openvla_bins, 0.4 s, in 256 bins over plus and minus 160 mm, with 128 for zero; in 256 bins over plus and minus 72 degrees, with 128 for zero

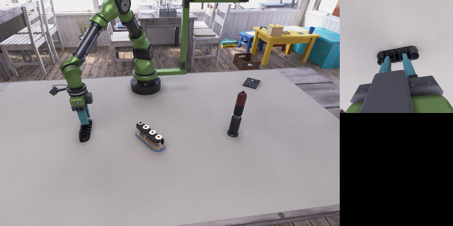R -351 23 871, -1 81 59, 19 58 -79, 34. Camera 604, 1 -80 -60

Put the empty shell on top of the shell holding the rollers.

127 129 129 128 128 128 93
